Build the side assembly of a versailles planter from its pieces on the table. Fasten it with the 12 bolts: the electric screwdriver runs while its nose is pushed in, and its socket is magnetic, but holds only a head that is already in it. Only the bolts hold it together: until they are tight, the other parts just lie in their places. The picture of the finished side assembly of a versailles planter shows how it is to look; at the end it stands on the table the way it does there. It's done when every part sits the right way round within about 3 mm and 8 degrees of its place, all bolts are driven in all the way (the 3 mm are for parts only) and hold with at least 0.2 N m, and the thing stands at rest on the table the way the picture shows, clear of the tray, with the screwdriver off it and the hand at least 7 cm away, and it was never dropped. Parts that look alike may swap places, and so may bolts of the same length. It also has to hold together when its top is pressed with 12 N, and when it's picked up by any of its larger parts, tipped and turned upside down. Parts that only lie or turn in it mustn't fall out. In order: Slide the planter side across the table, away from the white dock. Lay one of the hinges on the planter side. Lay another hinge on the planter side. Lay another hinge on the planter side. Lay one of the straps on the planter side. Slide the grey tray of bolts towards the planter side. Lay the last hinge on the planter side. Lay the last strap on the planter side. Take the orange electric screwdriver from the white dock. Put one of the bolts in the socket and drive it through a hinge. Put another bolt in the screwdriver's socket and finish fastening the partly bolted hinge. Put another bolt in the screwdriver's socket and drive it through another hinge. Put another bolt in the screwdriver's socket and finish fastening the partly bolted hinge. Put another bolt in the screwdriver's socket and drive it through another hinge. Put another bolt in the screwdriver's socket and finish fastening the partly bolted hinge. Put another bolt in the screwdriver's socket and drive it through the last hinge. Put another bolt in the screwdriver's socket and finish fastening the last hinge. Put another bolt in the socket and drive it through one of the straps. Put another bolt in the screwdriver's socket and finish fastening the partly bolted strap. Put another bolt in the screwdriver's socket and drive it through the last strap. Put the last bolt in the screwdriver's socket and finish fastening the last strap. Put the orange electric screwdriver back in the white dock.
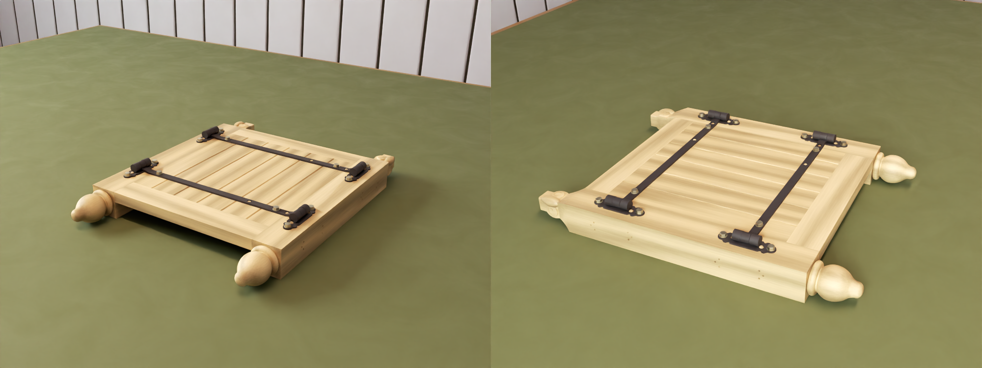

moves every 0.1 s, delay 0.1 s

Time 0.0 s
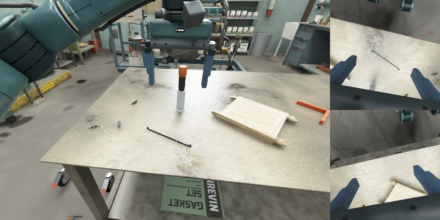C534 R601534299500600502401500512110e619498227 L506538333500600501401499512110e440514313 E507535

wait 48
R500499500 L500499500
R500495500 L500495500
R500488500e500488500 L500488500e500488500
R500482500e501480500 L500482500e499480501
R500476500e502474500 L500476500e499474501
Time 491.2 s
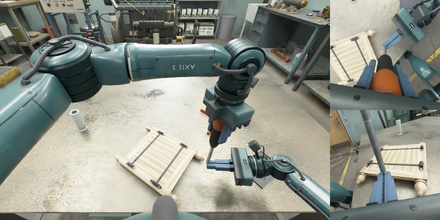C541 R535622320405525518519500598002e610594239 L534583319501600500538499408037e459529310 E500541

L500500500501535500500
L500500500501538500500
L499500501500538500500
L500500501500538500500
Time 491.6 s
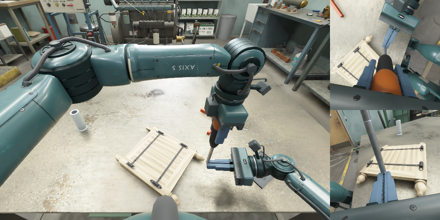C541 R534622320405525518519500598002e610594239 L534583319501600500494500400037e459530310 E500541

R500500500 L500500501500538500500
L500500501500539500500
L500499501500539500500
L501499500500539500500
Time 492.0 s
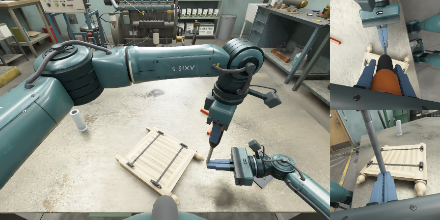C541 R534622320405525518519500598001e610595239 L534583320501600499442499419037e459531310 E500541

L501499500501538500500
L501500500500538500500
L500500500500529500500
L500499500500514500500
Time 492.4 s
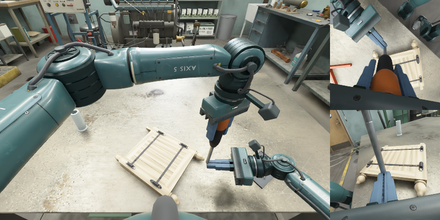C541 R534622320405525518519500598002e610595239 L534583320500600499407499463037e460532310 E500541

L500499500
hold
hold
hold
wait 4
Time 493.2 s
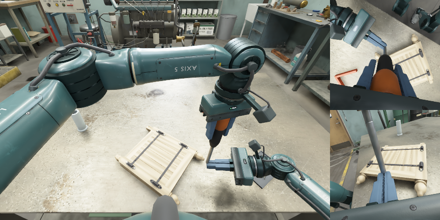C541 R534622320405525518519500598002e610595239 L535583320500600499403499475037e460532310 E500541

hold
R500500500500500500514
R500500500500500500507
hold
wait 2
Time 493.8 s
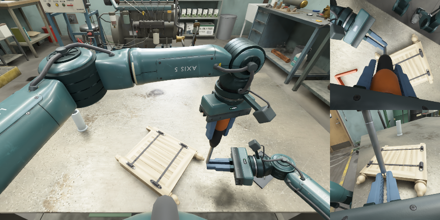C541 R534622320405525518518500598008e610595239 L535583320500600499403499475037e460532310 E500541

hold
L500497500
L500495500
L500492500
L500491500
L500492500
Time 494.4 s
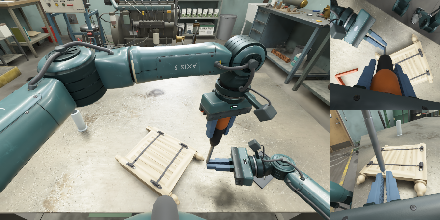C541 R534622320405525518519500598008e610595239 L535581320500600499403499475037e460531310 E500541

hold
hold
hold
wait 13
R504498499 L496498498
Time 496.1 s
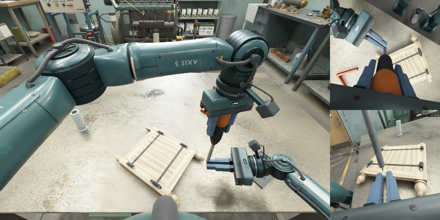C541 R534622320405525518519500598008e610595239 L535580320500600499403499475037e460530310 E500541

R511496498 L489498496
R519494498498501500500 L478498493
R525493498494502500500 L467499490
R529495499484506499500 L459499488
